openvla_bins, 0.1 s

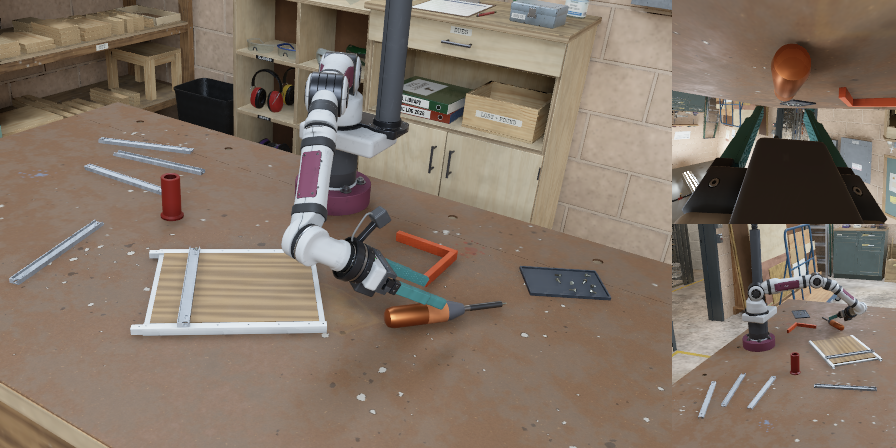R 153 110 1175, 82 34 47, -29 -45 84, 60. Camera 690, 6 -89 -46

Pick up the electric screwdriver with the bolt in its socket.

128 129 128 128 128 129 190
